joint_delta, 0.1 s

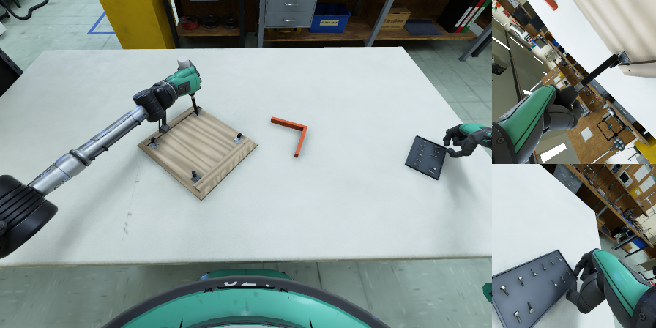R joints 31 57 -19 45 83 -38 -32, 516 -642 26, 8 -1 -100, 98 -16 8, 2, tips 18 35 107, 18 59 108, 6 43 74, -10 40 66, -22 39 60. L joints 45 33 -50 72 -19 -5 -25, 729 195 159, 96 27 -7, -25 96 14, 0, tips 35 -63 103, 20 -37 69, 6 -36 69, -9 -31 65, -22 -30 63. Torso joints 281. Base. Head 0 52. Camera 112 0 562, 54 0 -84, 0 -100 0

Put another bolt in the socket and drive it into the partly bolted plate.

R501499499498499500499499t500500500i500500500m500500500r500500500l500500500 L499499502498503501494500t500498500i502492486m501493488r499490489l500490487 B500500500 E500500
